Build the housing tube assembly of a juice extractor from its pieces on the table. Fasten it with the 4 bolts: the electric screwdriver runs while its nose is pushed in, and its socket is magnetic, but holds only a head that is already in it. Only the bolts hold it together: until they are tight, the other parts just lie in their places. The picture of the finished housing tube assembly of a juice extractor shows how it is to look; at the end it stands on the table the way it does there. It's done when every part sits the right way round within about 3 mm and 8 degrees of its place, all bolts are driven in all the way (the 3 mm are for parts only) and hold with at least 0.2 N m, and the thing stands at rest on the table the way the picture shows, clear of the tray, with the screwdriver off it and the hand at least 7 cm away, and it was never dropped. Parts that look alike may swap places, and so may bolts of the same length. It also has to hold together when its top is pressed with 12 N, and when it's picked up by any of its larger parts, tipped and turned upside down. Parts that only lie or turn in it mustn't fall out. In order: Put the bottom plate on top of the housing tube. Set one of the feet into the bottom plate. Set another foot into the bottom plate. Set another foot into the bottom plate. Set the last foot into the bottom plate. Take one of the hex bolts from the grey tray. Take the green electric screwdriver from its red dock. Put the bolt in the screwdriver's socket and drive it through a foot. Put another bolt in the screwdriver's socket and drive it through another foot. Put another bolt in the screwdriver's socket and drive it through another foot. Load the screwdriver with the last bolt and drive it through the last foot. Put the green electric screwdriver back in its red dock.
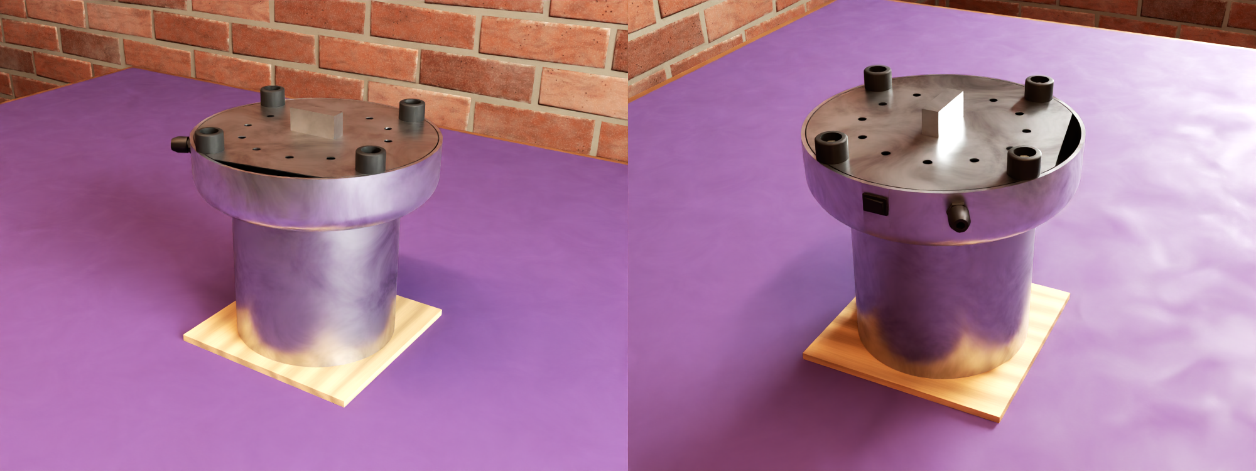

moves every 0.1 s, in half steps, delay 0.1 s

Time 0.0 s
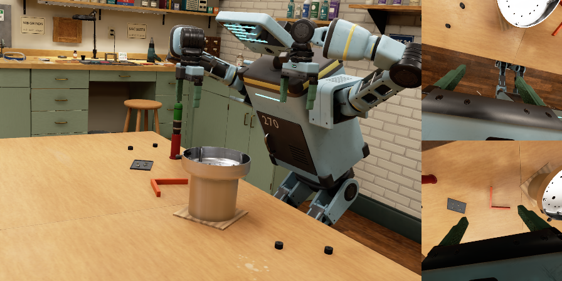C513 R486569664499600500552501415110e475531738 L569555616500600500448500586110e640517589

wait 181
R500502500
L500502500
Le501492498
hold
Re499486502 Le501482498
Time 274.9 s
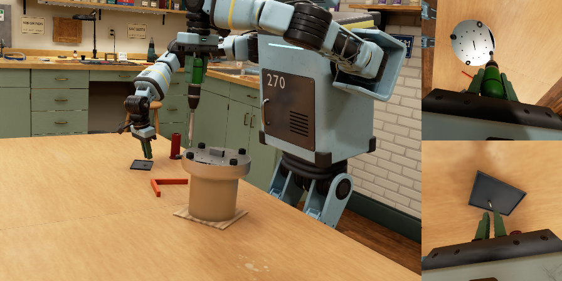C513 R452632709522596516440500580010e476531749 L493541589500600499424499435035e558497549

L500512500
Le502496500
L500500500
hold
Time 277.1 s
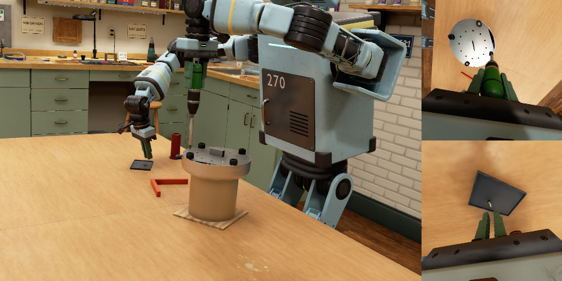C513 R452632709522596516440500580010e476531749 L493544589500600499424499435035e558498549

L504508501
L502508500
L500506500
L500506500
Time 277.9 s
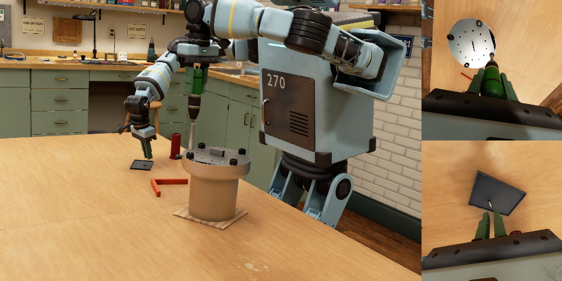C513 R452632709522596516440500580010e476531749 L494548589500600499424499435035e558500548

L498504500
L498504500
hold
L500500502
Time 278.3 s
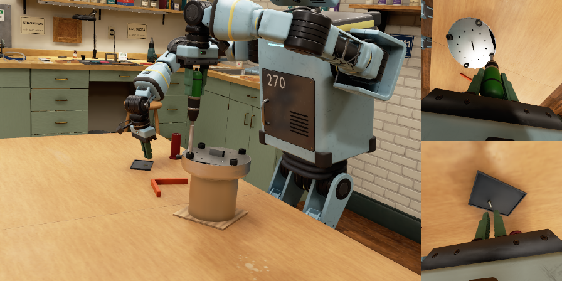C513 R452632709522596516440500580010e476531749 L493549589500600499424500435035e558501548

L500502502
L500502500
hold
L500500500
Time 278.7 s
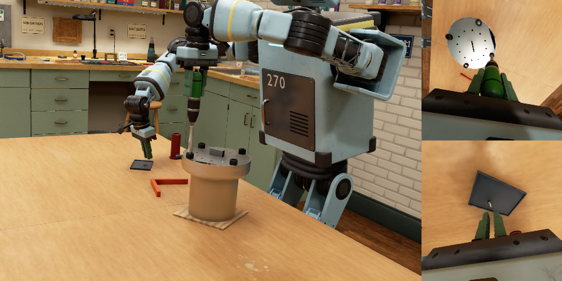C513 R452632709522596516440500580010e476531749 L493550589500600499424499435035e558501548

hold
L502500500
hold
L500498500
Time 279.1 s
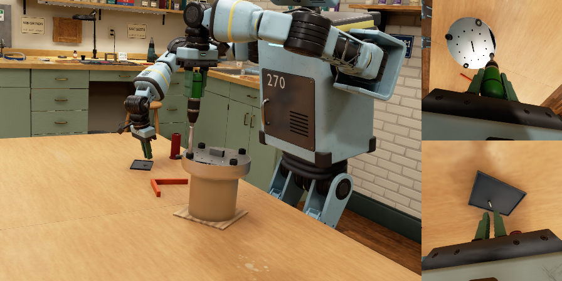C513 R452632709522596516440500580010e476531749 L493550589500600499424499435035e558501548

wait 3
L500500500
L500506500
L500510500
L500514500
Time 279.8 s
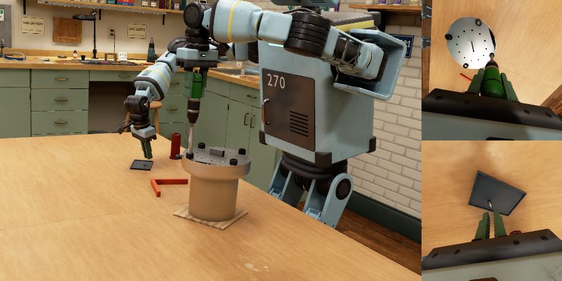C513 R452632709522596516440500580010e476531749 L493551589500600499424499435035e558502548

hold
hold
hold
hold
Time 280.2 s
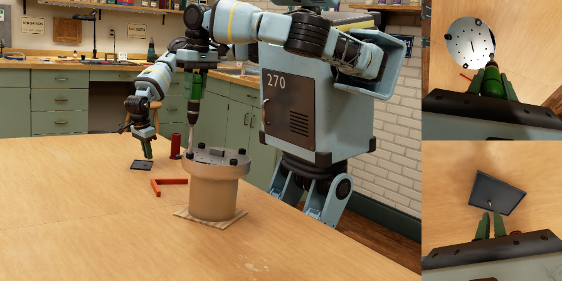C513 R452632709522596516440500580010e476531749 L493552589500600499424499435035e558502548

L500508500
hold
hold
L500510500
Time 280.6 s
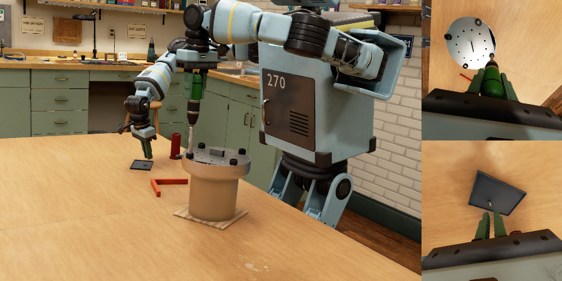C513 R452632709522596516440500580010e476531749 L493552589500600499424499435035e558502548

hold
L500508500
hold
hold
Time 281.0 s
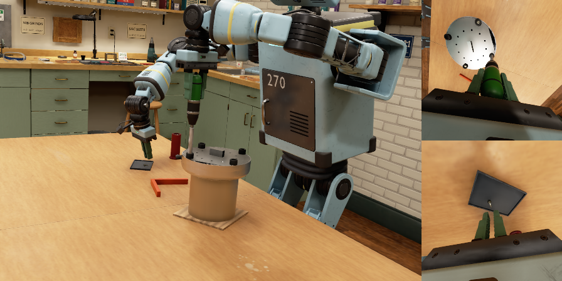C513 R452632709522596516440500580010e476531749 L493552589500600499424499435035e558502548

hold
hold
hold
Le497534495
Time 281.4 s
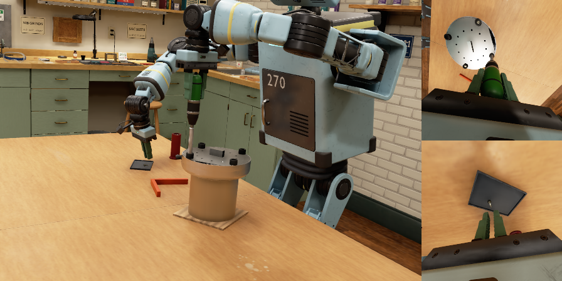C513 R452632709522596516440500580010e476531749 L493552589500600499424499435035e558502547

L500508500
hold
L500508500
hold
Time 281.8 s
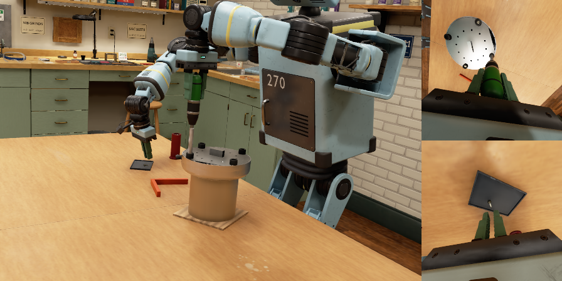C513 R452632709522596516440500580010e476531749 L493552589500600499424499435035e557506547

hold
hold
L500510500
hold
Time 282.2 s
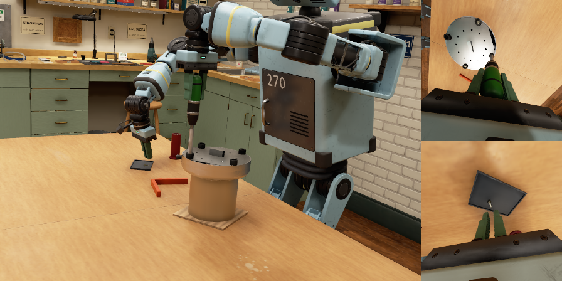C513 R452632709522596516440500580010e476531749 L493552589500600499424499435035e557506547

hold
hold
L500510500
R500502500
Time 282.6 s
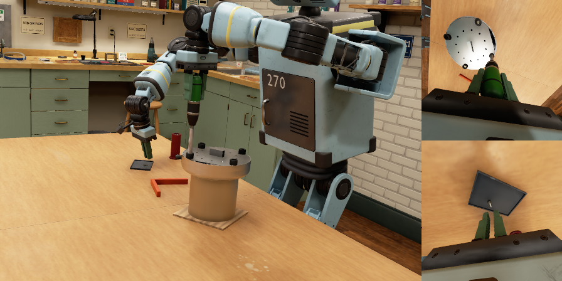C513 R452632709522596516440500580010e476531749 L493552589500600499424499435035e557506547

R498510500
R498520500
R500526498 L500510500
R500526498
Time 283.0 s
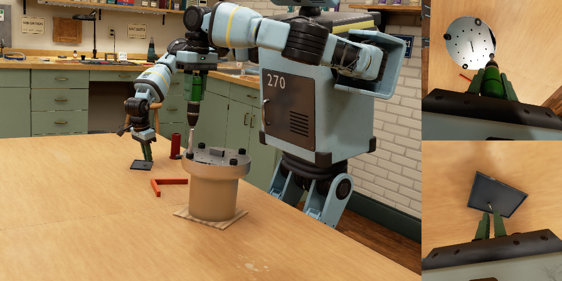C513 R452635710522596517440500580010e475532748 L493553589500600499424499435035e557506547

R500522498
R498516500
L500510500
hold
